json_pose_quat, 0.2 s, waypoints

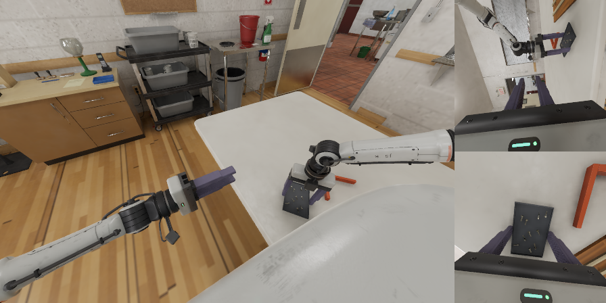R 270 -433 14, 0 0 -100, -77 -64 0, 96. L 369 -170 216, 0 -100 -1, -1 1 -100, 30. Base. Head -28 46. Camera 142 -38 589, 61 -33 -72, -47 -88 0
{"right": {"position": [0.270, -0.433, 0.014], "rotation": [0.001, 0.906, -0.424, 0.001], "gripper": 0.096}, "left": {"position": [0.369, -0.170, 0.216], "rotation": [0.004, 0.002, -0.710, 0.705], "gripper": 0.030}, "base": [0.000, 0.000, 0.000], "head": [-0.489, 0.803]}

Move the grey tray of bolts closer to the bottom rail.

{"right": {"position": [0.269, -0.433, 0.014], "rotation": [0.001, 0.906, -0.423, 0.000], "gripper": 0.114}, "left": {"position": [0.369, -0.169, 0.217]}}
